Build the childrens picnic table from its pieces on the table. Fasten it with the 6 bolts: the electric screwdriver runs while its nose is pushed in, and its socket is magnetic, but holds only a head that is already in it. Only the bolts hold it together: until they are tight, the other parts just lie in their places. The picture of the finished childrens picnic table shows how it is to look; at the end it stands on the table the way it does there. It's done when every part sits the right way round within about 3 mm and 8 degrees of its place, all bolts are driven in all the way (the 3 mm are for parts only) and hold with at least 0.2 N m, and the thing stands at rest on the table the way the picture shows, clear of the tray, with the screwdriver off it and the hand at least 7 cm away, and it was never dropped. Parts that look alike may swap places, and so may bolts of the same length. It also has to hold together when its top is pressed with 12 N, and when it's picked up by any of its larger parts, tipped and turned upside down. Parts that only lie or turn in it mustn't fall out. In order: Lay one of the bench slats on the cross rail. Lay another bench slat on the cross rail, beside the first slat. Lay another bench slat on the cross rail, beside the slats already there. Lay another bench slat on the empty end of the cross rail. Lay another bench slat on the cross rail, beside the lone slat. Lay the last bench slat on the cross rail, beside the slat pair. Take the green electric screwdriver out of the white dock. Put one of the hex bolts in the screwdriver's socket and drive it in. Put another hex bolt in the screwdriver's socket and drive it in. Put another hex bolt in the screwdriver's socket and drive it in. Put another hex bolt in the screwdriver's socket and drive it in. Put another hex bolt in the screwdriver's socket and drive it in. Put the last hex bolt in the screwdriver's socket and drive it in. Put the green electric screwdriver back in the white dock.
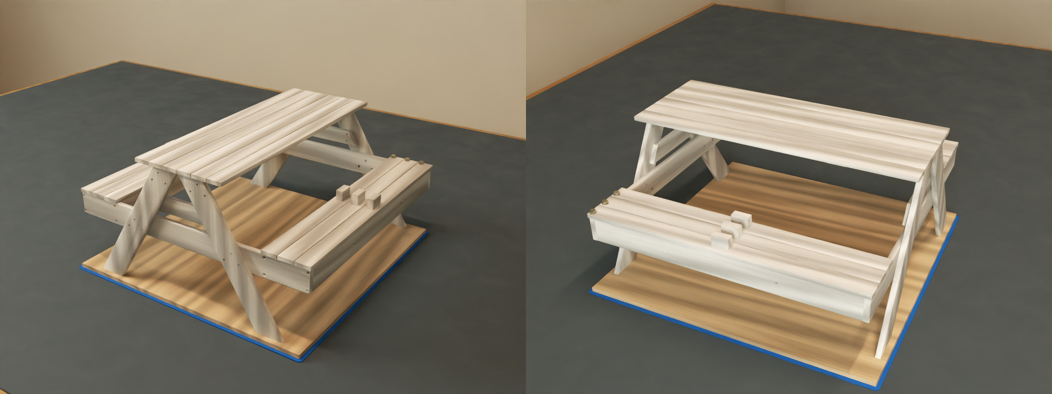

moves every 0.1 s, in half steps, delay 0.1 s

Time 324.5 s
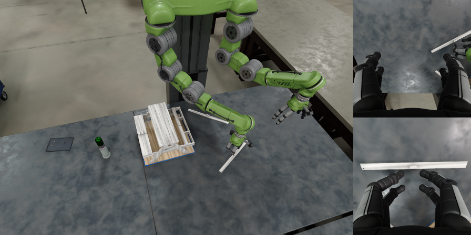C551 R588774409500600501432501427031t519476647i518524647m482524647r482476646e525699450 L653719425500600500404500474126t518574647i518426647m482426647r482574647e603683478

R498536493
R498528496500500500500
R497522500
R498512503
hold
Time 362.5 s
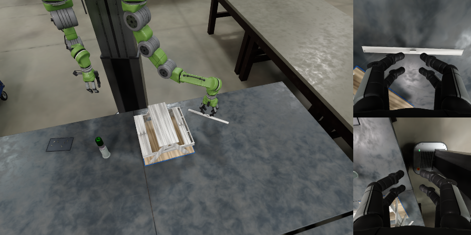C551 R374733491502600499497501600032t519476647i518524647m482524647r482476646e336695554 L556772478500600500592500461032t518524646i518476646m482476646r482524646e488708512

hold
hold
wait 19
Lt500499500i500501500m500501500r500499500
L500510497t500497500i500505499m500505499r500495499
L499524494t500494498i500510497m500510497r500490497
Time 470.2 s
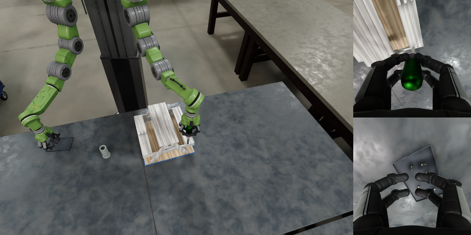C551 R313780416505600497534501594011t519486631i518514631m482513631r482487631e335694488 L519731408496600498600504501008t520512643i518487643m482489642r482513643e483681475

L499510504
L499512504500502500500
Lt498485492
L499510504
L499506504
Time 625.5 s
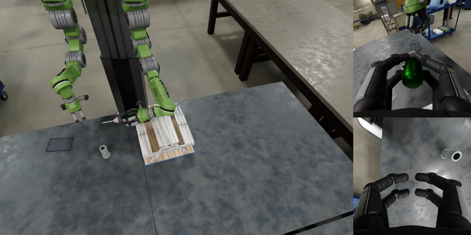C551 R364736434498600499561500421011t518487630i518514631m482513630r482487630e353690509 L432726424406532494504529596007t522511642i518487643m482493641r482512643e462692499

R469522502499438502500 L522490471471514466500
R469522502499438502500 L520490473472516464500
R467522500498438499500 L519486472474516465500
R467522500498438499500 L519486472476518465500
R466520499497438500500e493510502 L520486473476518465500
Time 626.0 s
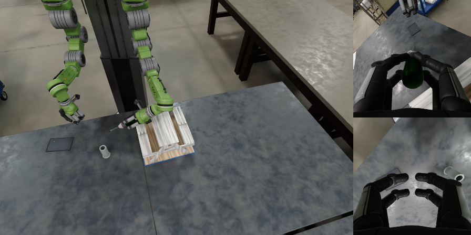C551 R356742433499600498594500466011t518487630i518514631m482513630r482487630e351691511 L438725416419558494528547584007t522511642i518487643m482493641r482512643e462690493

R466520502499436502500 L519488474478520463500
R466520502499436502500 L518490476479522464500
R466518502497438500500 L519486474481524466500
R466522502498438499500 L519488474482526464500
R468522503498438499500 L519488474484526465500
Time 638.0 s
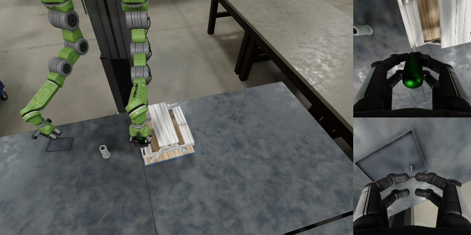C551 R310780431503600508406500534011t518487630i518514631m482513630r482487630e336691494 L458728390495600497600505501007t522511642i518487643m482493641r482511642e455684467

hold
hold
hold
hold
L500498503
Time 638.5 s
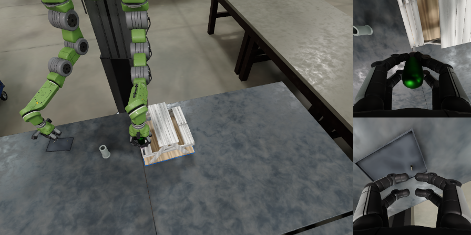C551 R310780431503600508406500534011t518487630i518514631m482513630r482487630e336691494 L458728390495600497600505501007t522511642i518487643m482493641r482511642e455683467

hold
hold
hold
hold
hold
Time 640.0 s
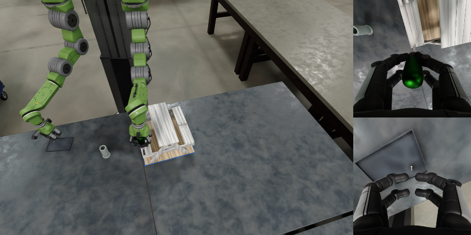C551 R310780431503600508406500534011t518487630i518514631m482513630r482487630e336691494 L458728390495600497600505501007t522511642i518487643m482493641r482511642e455683467

hold
hold
hold
hold
hold
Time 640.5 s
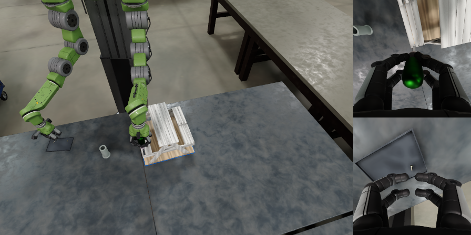C551 R310780431503600508406500534011t518487630i518514631m482513630r482487630e336691494 L458728390495600497600505501007t522511642i518487643m482493641r482511642e455683467

hold
hold
hold
hold
hold
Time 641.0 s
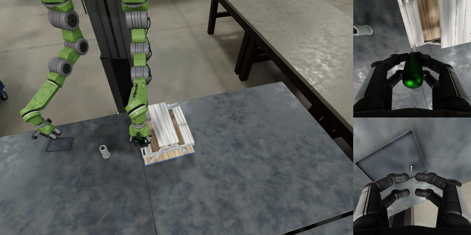C551 R310780431503600508406500534011t518487630i518514631m482513630r482487630e336691494 L458728390495600497600505501007t522511642i518487643m482493641r482511642e455683467

hold
L500496503
L500494503
L502494504
hold
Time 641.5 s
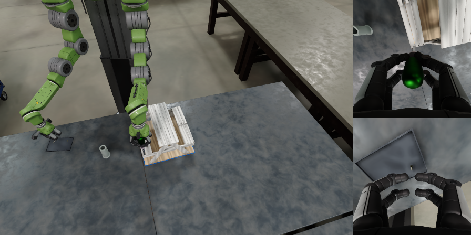C551 R310780431503600508406500534011t518487630i518514631m482513630r482487630e336691494 L458728390495600497600505501007t522511642i518487643m482493641r482511642e455683467

hold
L500498503
hold
hold
hold
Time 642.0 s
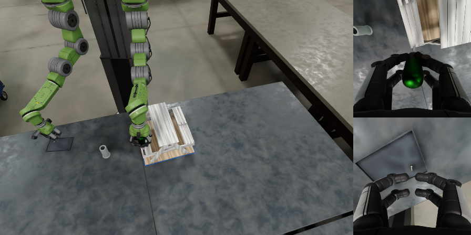C551 R310780431503600508406500534011t518487630i518514631m482513630r482487630e336691494 L458728390495600497600505501007t522511642i518487643m482493641r482511642e455684467

hold
hold
hold
hold
hold
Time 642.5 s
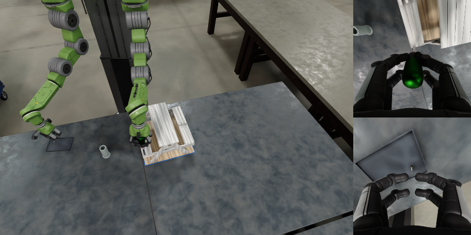C551 R310780431503600508406500534011t518487630i518514631m482513630r482487630e336691494 L458728390495600497600505501007t522511642i518487643m482493641r482511642e455684467

hold
hold
hold
hold
hold
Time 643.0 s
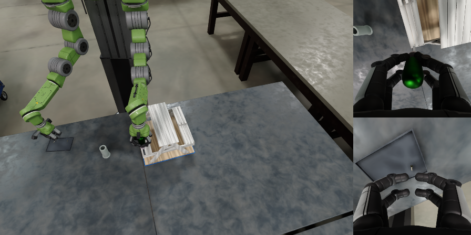C551 R310780431503600508406500534011t518487630i518514631m482513630r482487630e336691494 L458728390495600497600505501007t522511642i518487643m482493641r482511642e455684467

hold
hold
hold
hold
hold
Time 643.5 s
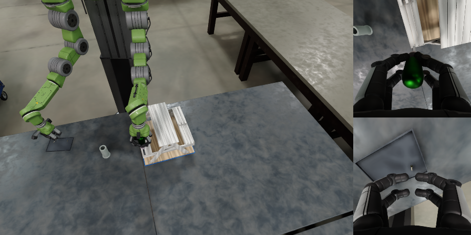C551 R310780431503600508406500534011t518487630i518514631m482513630r482487630e336691494 L458728390495600497600505501007t522511642i518487643m482493641r482511642e455684467

hold
hold
hold
hold
hold
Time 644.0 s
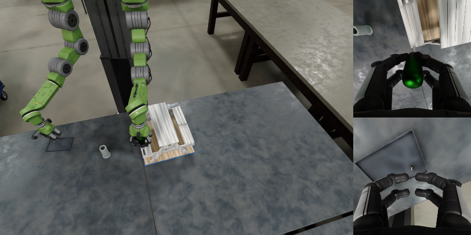C551 R310780431503600508406500534011t518487630i518514631m482513630r482487630e336691494 L458728390495600497600505501007t522511642i518487643m482493641r482511642e455684467

L500498503
L499504504
L499510504
L501514506
hold
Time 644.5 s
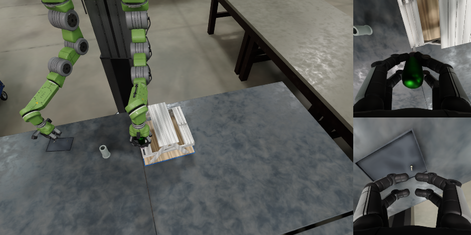C551 R310780431503600508406500534011t518487630i518514631m482513630r482487630e336691494 L458729390495600497600505501007t522511642i518487643m482493641r482511642e455684467

L500510503
L500510503
hold
hold
Le500498503
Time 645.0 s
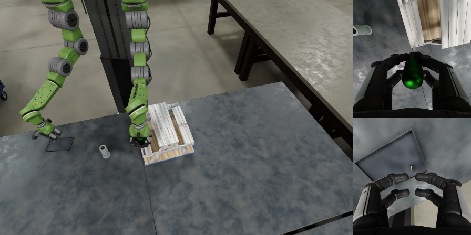C551 R310780431503600508406500534011t518487630i518514631m482513630r482487630e336691494 L458729390495600497600505501007t522511642i518487643m482493641r482511642e455684467

L502510504
hold
hold
L501510506
hold
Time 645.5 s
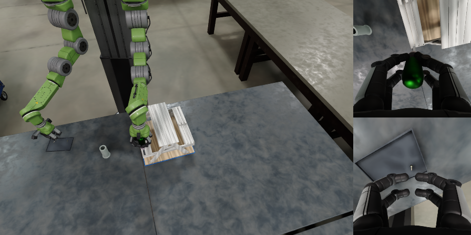C551 R310780431503600508406500534011t518487630i518514631m482513630r482487630e335691493 L458729390495600497600505501007t522511642i518487643m482493641r482511642e455683467

hold
hold
hold
hold
hold
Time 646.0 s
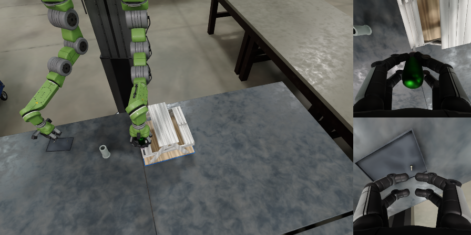C551 R310780431503600508406500534011t518487630i518514631m482513630r482487630e335691493 L458730390495600497600505501007t522511642i518487643m482493641r482511642e455684467

hold
hold
hold
hold
hold
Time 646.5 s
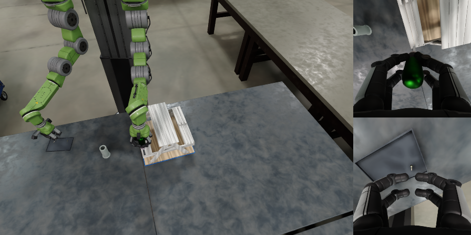C551 R310780431503600508406500534011t518487630i518514631m482513630r482487630e335691493 L458730390495600497600505501007t522511642i518487643m482493641r482511642e455684467

hold
hold
L500508503
L500510503
hold
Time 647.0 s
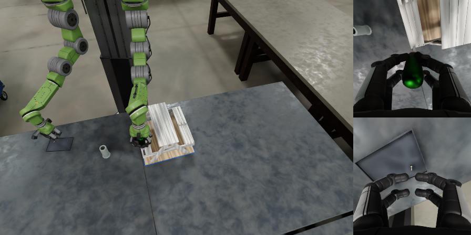C551 R310780431503600508406500534011t518487630i518514631m482513630r482487630e335691493 L458730390495600497600505501007t522511642i518487643m482493641r482511642e455684467

hold
hold
hold
L501510506
hold
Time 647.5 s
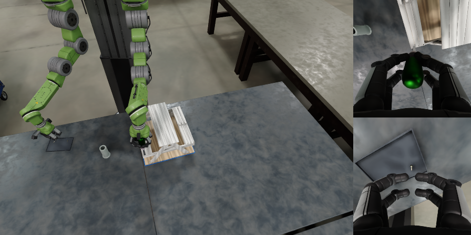C551 R310780431503600508406500534011t518487630i518514631m482513630r482487630e335691493 L458730390495600497600505501007t522511642i518487643m482493641r482511642e455684467

hold
hold
L502510504500500500500
hold
hold
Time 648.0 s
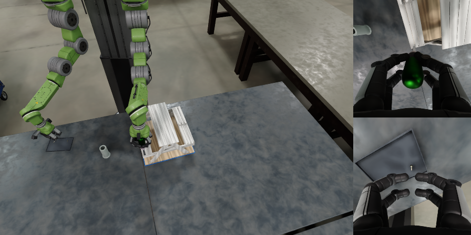C551 R310780431503600508406500534011t518487630i518514631m482513630r482487630e335691493 L458730390495600497600505501007t522510642i518487643m482494641r482511642e455684467

hold
hold
hold
L499510504
hold
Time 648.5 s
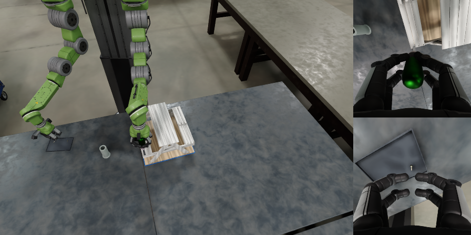C551 R310780431503600508406500534011t518487630i518514631m482513630r482487630e335691493 L458730390495600497600505501007t522510642i518487643m482494641r482511642e455684467

hold
hold
L502504504
L501498506
L501494506
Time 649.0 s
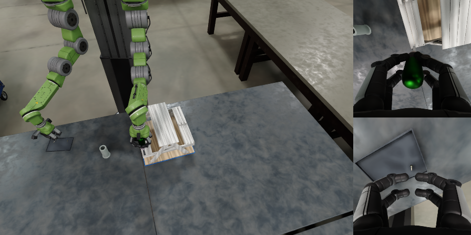C551 R310780431503600508406500534011t518487630i518514631m482513630r482487630e335691493 L458730390496600497600504501007t522510642i518487643m482494641r482511642e455684467

L499492504
L500486503
L502478501
L501468496
L499466494
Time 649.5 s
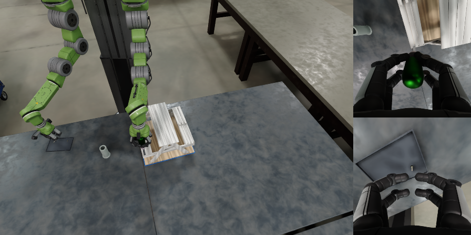C551 R310780431503600508406500534011t518487630i518514631m482513630r482487630e336691494 L458728390495600497600505501007t522510642i518487643m482494641r482511642e455683467

L499476494
hold
hold
hold
hold
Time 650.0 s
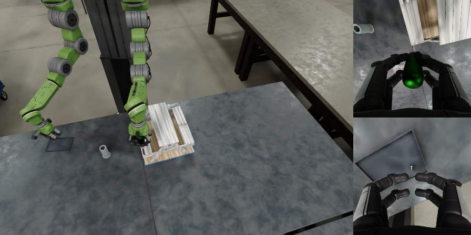C551 R310780431503600508406500534011t518487630i518514631m482513630r482487630e335691494 L458724388495600497600505501007t522510642i518487643m482494641r482511642e455680465

hold
hold
hold
hold
hold
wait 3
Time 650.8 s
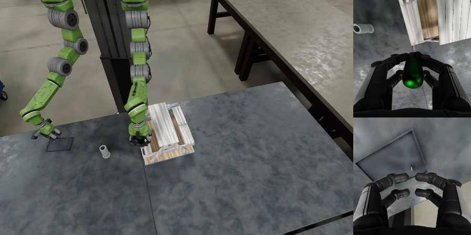C551 R310780431503600508406500534011t518487630i518514631m482513630r482487630e335691494 L458724388495600497600505501007t522510642i518487643m482494641r482511642e455680465

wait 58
R500500503
R500510503497494500500e502518504
R499524504494488501500
R498532506494488501500
R498526503496492502500
R500520503
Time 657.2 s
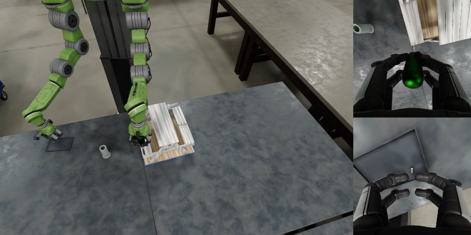C551 R310784431503600506404501528011t518487630i518514631m482513630r482487630e336694495 L458724388495600497600505501007t522510642i518487643m482494641r482511642e455681465

R500516503499498502500
hold
R500502503
hold
hold
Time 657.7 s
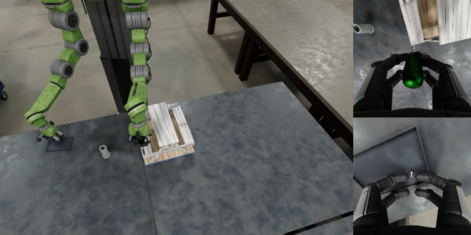C551 R310788431501600505403500526011t518487630i518514631m482513630r482487630e336696495 L458724388495600497600505501007t522510642i518487643m482494641r482511642e455680465

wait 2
R500500503
R500504503
R502504504
R500504503
R502506504
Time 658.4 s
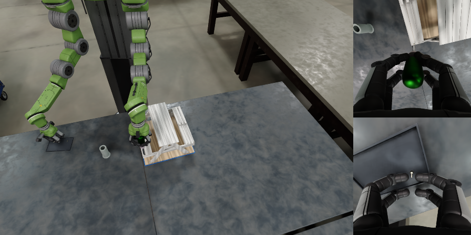C551 R310788431501600505404500526011t518487630i518513630m482513630r482487630e336696495 L458724388495600497600505501007t522510642i518487643m482494641r482511642e455680465

hold
R500506503 L500496503
Rt500499501
R499506504t500500501i500499500m500498499r500501500
Rt500502499i500496498m500495498r500504498
R499508504t500504498i500494497m500493497r500506497
Ri500494498
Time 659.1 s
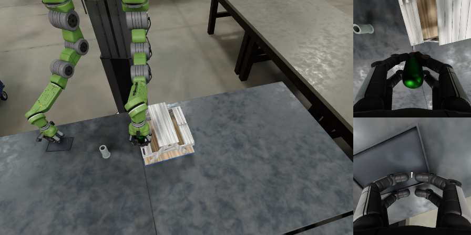C551 R310788431501600504403500526009t518487630i518512630m482512630r482488630e336696495 L458724388495600497600505501007t522510642i518487643m482494641r482511642e455680465

R502506504501500498500r500504499
Rt500502500i500496499m500498499
Ri500497500m500498499r500503500
R501500506t500502501m500497500
R501506506i500497500m500497499r500503500
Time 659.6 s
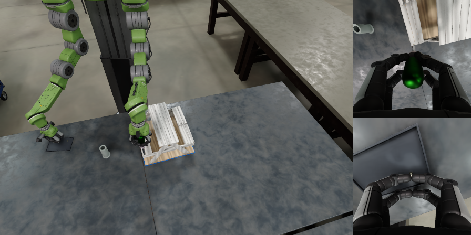C551 R310789431501600505404500526000t518492628i518507627m482507628r482493627e336696495 L458724388495600497600505501007t522510642i518487643m482494641r482511642e455680465

Rt500502500m500496499
Ri500496499r500504499
Rt500502500
hold
Ri500495498m500496498
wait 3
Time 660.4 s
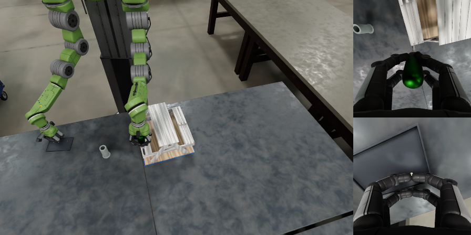C551 R310789431502600504404500526000t518492628i518507628m482506629r482494628e336696495 L458724388495600497600505501007t522510642i518487643m482494641r482511642e455680465

Re504542511
R499506504
R499504504
R499502504t500503499
R499500504i500496498
